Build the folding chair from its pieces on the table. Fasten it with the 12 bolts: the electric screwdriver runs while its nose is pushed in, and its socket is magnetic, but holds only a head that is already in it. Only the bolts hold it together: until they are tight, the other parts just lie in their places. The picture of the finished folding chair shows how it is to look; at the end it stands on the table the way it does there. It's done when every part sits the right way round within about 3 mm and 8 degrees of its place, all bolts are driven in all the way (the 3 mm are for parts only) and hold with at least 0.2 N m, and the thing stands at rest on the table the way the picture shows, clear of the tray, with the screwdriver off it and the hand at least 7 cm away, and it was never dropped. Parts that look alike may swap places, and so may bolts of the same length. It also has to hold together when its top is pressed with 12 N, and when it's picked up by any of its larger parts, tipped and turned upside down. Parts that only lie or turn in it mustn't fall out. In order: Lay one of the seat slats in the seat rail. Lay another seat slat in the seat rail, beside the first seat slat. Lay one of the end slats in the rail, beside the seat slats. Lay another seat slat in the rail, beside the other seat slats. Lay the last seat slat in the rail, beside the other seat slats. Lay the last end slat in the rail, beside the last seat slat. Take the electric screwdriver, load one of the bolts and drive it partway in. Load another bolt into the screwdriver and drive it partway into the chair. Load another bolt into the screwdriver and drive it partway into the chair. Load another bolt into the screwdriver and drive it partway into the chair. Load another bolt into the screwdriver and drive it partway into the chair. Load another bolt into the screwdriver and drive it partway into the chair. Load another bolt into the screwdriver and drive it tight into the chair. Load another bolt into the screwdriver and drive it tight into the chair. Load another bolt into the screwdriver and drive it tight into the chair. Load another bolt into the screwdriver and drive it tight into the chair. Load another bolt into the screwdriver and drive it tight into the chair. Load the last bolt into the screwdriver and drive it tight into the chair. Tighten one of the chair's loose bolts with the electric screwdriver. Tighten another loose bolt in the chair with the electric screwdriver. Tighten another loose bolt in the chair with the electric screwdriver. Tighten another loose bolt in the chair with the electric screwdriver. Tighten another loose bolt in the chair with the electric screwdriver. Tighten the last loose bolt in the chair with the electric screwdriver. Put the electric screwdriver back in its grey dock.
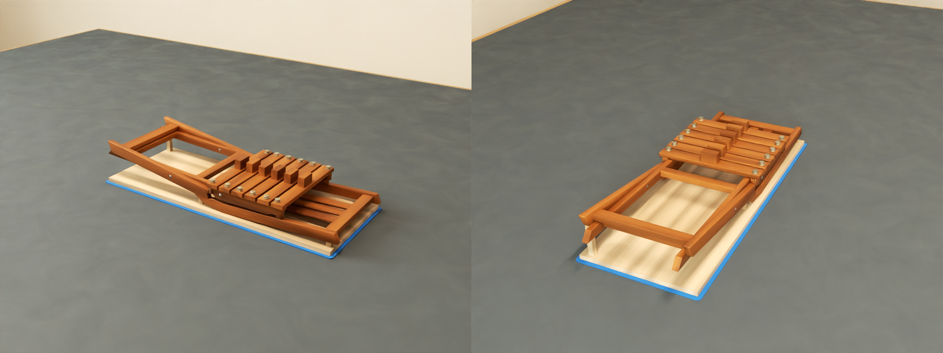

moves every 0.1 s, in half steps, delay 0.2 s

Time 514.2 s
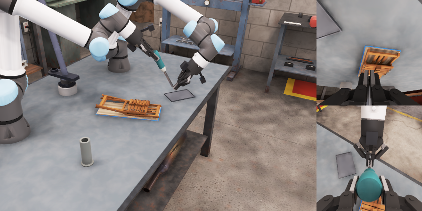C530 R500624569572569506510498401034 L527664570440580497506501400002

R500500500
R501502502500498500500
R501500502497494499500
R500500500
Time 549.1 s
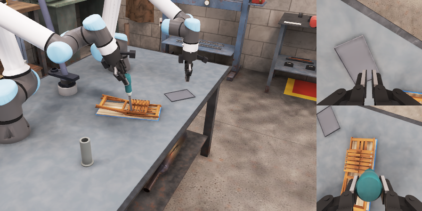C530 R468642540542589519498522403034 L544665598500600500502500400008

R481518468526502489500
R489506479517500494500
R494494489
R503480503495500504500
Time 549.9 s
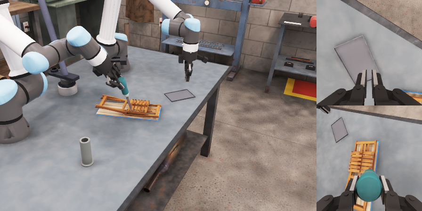C530 R464641533548582531499536407034 L544665597500600500502500400008

R543478559465500516500
R535490549471500514500
R527502537479500511500
R516510524487500506500
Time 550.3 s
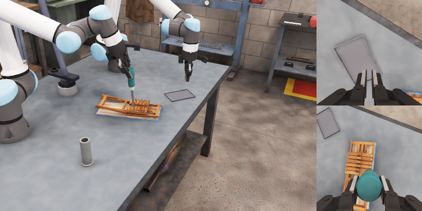C530 R473635545536593508497510401034 L544665597500600500501500400008

R505516509494500502500
R500510500
hold
R500498500
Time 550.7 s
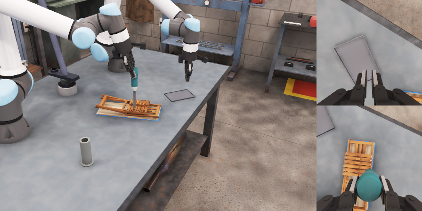C530 R476638549532595499496501400034 L544666597500600500502500400008

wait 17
R500500500
R501506497
R503512497
hold
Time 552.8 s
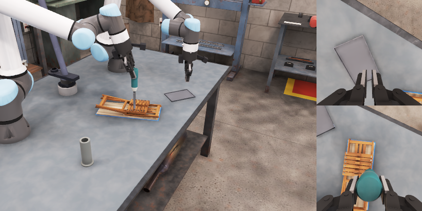C530 R476638549532595500496501400034 L544666597500600500502500400008

R500502500
hold
R500500500
hold
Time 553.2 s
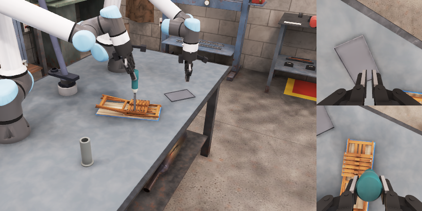C530 R476640549532595500496501400034 L544666597500600500502500400008

hold
R500500500
R500504500
R500506500
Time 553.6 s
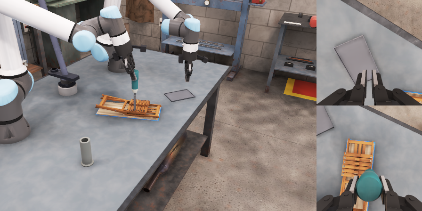C530 R476640549532595500496501400034 L544666597500600500502500400008

R498510501
R500512500
hold
R500508500
